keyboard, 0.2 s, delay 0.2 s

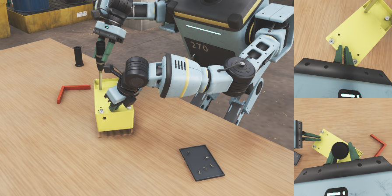R -171 407 992, -36 84 -40, -80 -6 59, 32. L -113 530 842, -41 82 40, 71 1 70, 7. Base. Camera 656, 0 51 86, 100 0 0

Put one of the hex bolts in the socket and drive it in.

R> r1 x32 L> z2
